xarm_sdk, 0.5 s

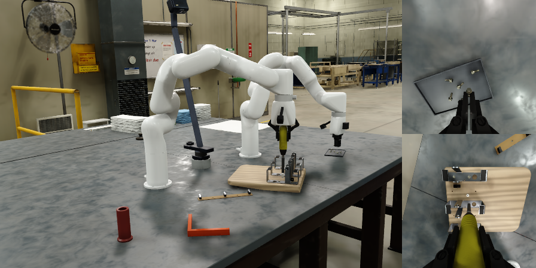R 464 57 211, 0 -1 -100, -90 -44 1, 33. L 402 690 58, 0 0 -100, 1 100 0, 3. Camera 1361 -1286 538, -71 68 -19, 69 72 -4
right.set_servo_cartesian([463.7, 56.8, 211.4, 179.6, -0.5, -64.2])
right.set_gripper_position(312)
left.set_servo_cartesian([402.4, 690.0, 58.1, -179.9, -0.2, 179.2])
left.set_gripper_position(27)

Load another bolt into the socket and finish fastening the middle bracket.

right.set_servo_cartesian([462.9, 56.2, 203.6, 180.1, -0.3, -64.2])
right.set_gripper_position(0)
left.set_servo_cartesian([386.7, 642.9, 66.9, -180.5, -1.4, 138.0])
left.set_gripper_position(0)
